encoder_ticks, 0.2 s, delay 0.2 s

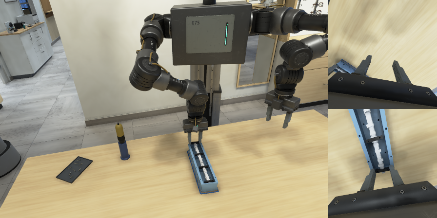R joints 76 3 -122 108 -63 -23 0, 347 -64 70, 0 0 -100, 23 -97 1, 39. L joints 97 41 -114 129 -72 -8 129, 400 270 227, 0 0 -100, 73 69 0, 60. Torso joints 841. Base. Camera 1174 -75 744, -85 -13 -51, -12 99 -7
2913,2085,666,3276,1332,1788,2049,39,3147,2519,754,3516,1233,1955,3513,60,841,0,0,2048

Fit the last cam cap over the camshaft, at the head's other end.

2909,2083,664,3272,1334,1785,2048,0,3147,2519,754,3516,1233,1955,3513,60,841,0,0,2048
